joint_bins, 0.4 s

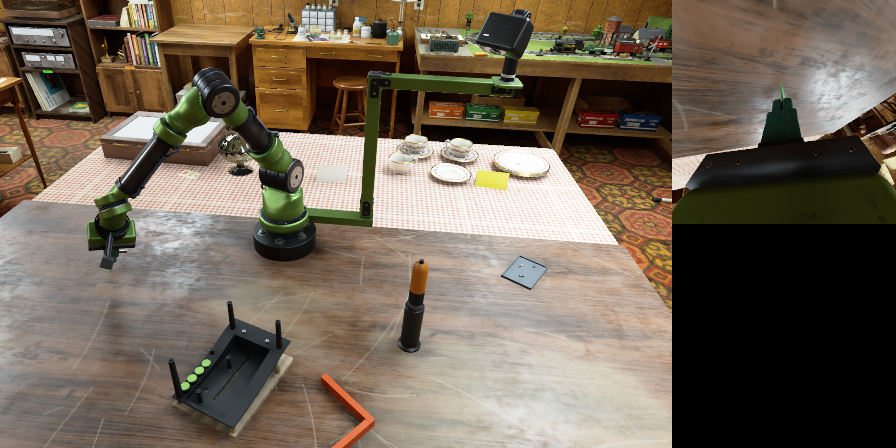R joints 23 32 -31 111 -35 41 110, 197 -381 826, -31 -41 -86, 52 -83 20, 2. Camera 1036 231 1515, -83 -7 -55, -10 99 2

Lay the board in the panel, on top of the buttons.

156 77 149 146 166 123 79 12
